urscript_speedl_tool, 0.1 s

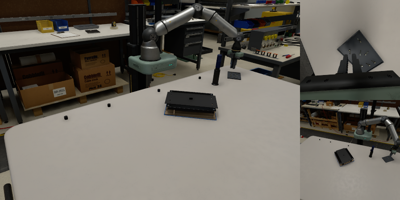R 645 518 1578, 0 100 0, 58 0 -82, 11. Base. Camera 576, 0 46 89, 100 -1 0

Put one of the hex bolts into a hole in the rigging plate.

speedl(in_tool([0.020, -0.010, 0.060, 0.00, 0.00, 0.00]), a=5)
rq_move(231)
set_base([0.000, 0.000, 0.00])
